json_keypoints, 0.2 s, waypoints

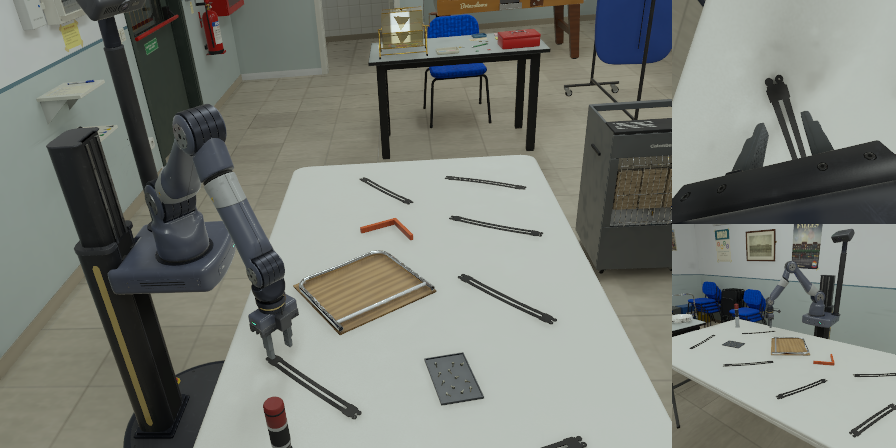R 377 -315 61, 0 0 -100, 64 77 0, 44. Base. Camera 701 -1396 986, -12 87 -48, 99 9 -10
{"arm": {"points": [377.4, -315.0, 180.8, 356.3, -339.9, 60.9, 397.4, -290.4, 60.7]}, "base": [0.0, 0.0, 0.000]}

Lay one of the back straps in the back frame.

{"arm": {"points": [380.7, -318.0, 168.4, 359.8, -343.0, 48.5, 400.9, -293.5, 48.3]}}
